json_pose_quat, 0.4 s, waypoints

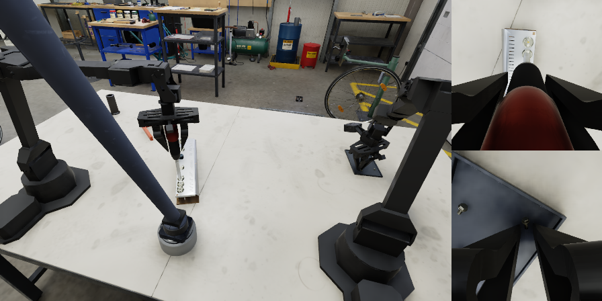R 435 -530 15, 3 2 -100, -62 79 0, 11. L 151 56 195, -1 -2 -100, -39 92 -1, 34. Camera -310 -211 571, 77 20 -60, 26 -97 1
{"right": {"position": [0.435, -0.530, 0.015], "rotation": [0.016, -0.327, 0.945, 0.004], "gripper": 0.011}, "left": {"position": [0.151, 0.056, 0.195], "rotation": [0.005, 0.200, -0.980, 0.007], "gripper": 0.034}}

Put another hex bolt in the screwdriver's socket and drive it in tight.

{"right": {"position": [0.434, -0.529, 0.015], "rotation": [0.015, -0.328, 0.945, 0.005], "gripper": 0.000}, "left": {"gripper": 0.024}}
